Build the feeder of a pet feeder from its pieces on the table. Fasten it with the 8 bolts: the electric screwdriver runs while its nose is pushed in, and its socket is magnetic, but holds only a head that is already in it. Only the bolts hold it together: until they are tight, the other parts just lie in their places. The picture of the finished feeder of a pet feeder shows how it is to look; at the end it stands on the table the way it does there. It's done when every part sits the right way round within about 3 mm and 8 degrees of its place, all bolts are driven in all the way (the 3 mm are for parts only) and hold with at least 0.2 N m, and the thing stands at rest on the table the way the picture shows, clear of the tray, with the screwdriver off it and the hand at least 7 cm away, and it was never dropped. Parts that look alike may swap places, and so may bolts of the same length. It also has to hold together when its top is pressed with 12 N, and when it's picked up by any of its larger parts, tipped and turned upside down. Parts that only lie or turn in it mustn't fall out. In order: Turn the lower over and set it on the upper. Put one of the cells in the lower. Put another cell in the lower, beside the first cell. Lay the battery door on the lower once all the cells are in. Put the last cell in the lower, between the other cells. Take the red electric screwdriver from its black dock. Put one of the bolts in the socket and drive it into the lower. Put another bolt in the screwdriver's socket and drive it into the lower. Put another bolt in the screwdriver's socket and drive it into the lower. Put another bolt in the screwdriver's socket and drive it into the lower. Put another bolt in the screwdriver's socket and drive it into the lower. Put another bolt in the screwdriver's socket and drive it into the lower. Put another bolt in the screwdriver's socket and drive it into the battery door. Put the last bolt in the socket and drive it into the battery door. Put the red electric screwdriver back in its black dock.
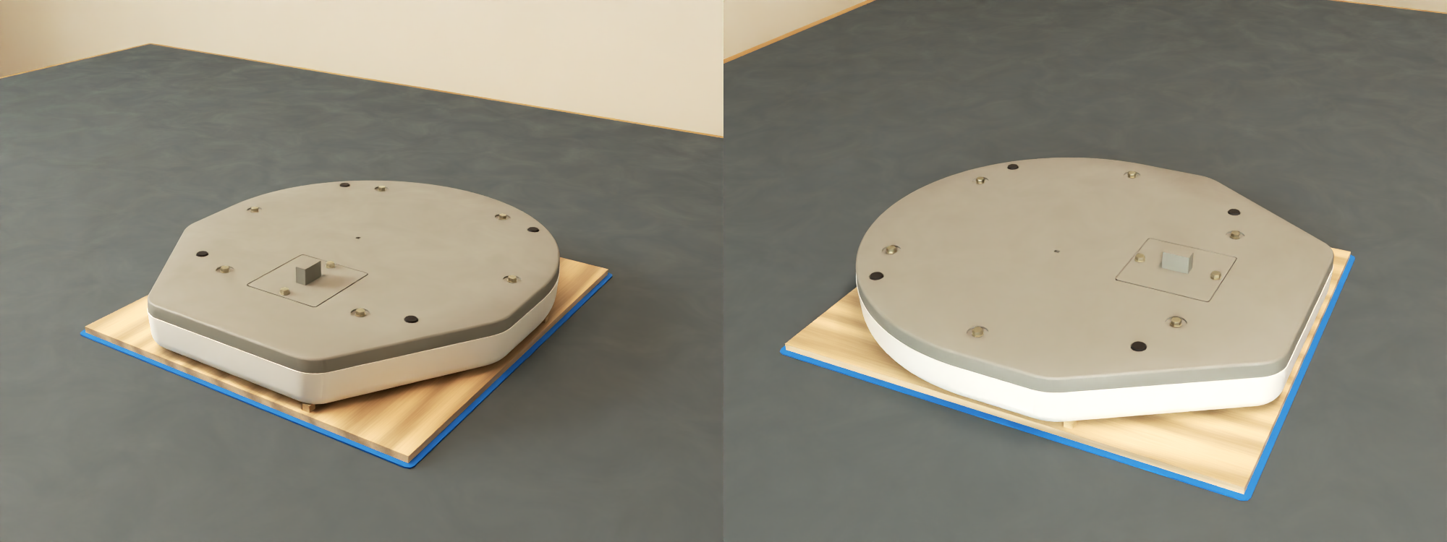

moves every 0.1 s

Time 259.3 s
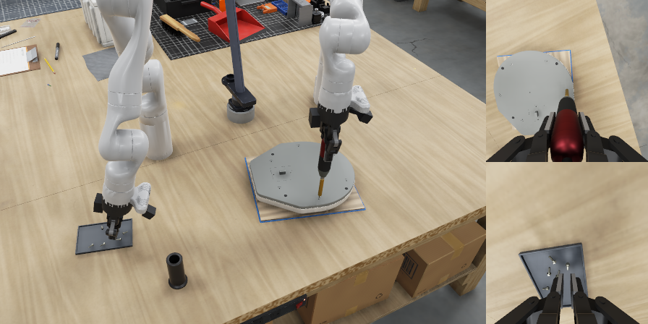C542 R413734443474596501500501400010e440586475 L552688471501600500507500400034e567586545

hold
hold
hold
hold
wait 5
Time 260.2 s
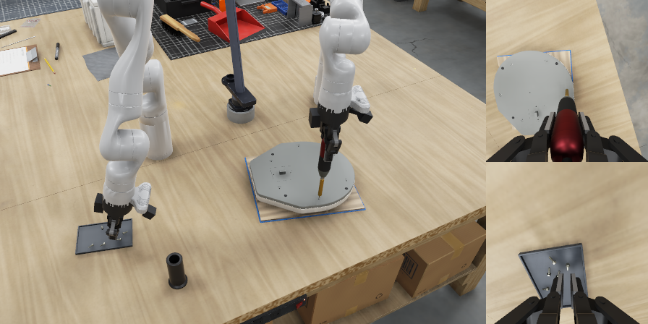C542 R413734443474596501500501400010e440586475 L552688470501600500507500400034e567586545

hold
hold
hold
hold
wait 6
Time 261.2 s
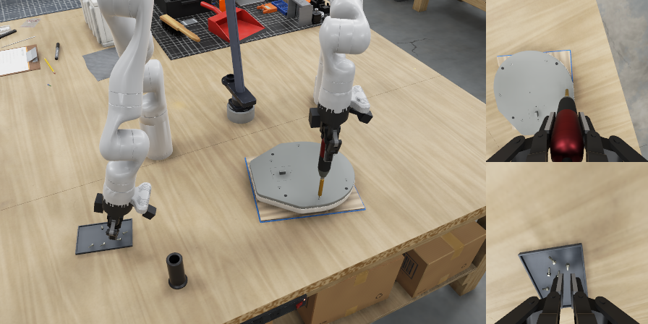C542 R413734443474596501500501400010e440586475 L552688470501600500507500400034e567586545

hold
hold
hold
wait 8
R500502500 L500500499
